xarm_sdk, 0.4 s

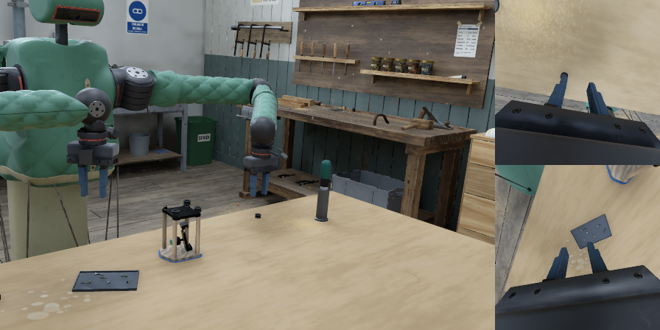R 579 -118 973, 0 0 -100, 70 71 0, 36. L 521 475 867, 0 -1 -100, 0 -100 1, 38. Camera 1699 -584 1344, -74 63 -24, 64 77 5
right.set_servo_cartesian([578.9, -118.2, 972.7, -180.0, 0.2, 135.3])
right.set_gripper_position(279)
left.set_servo_cartesian([521.2, 474.6, 866.7, 179.5, 0.1, 0.1])
left.set_gripper_position(294)

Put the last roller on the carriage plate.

right.set_servo_cartesian([579.1, -118.4, 972.5, -180.0, 0.2, 135.3])
left.set_servo_cartesian([510.5, 506.8, 832.1, 179.7, 0.2, 0.1])
